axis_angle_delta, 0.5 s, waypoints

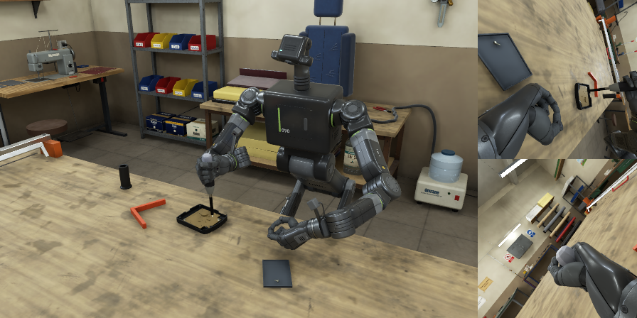R 663 -30 239, 83 56 6, 55 -83 9, 0, tips 35 64 103, 20 37 69, 6 35 69, -9 31 65, -21 29 64. L 570 144 67, -45 -88 -12, -76 32 56, 0, tips 16 -41 106, 19 -50 107, 7 -45 62, -10 -43 56, -22 -42 51. Base. Camera 1522 623 734, -78 -49 -39, -53 85 -2

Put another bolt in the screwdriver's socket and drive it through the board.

right position: 0.1 -0.9 -0.1; rotation: -0.57 -0.34 -0.75 2.9; thumb: -0.1 0.1 -0.1; index: 0.2 0.9 -1.3; middle: -0.1 0.8 -1.1; ring: -0.2 1.2 -1.4; little: -0.2 1.1 -1.7
left position: 0.0 0.0 -0.1; thumb: 0.2 -0.6 -0.3; index: 0.2 0.5 -0.3; middle: 0.0 0.1 0.1; ring: 0.0 0.0 0.0; little: 0.0 0.0 0.0
base: 0.0 0.0 0.0
